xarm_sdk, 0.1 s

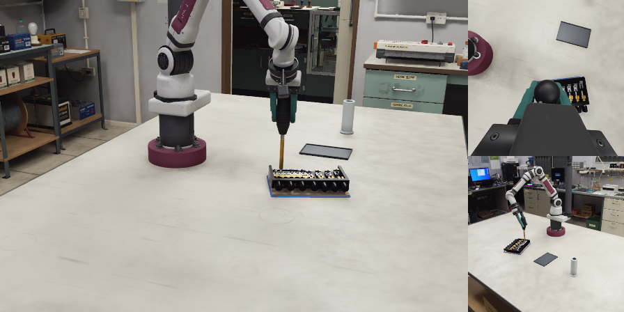R 329 -52 173, -8 46 -88, 98 17 0, 36. Camera 661 -1350 532, -32 89 -33, 94 34 1
arm.set_servo_cartesian([328.8, -51.9, 172.9, -180.0, -27.9, 100.0])
arm.set_gripper_position(382)

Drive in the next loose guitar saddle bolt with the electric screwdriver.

arm.set_servo_cartesian([328.8, -51.9, 170.9, -180.0, -27.9, 100.0])
arm.set_gripper_position(2)
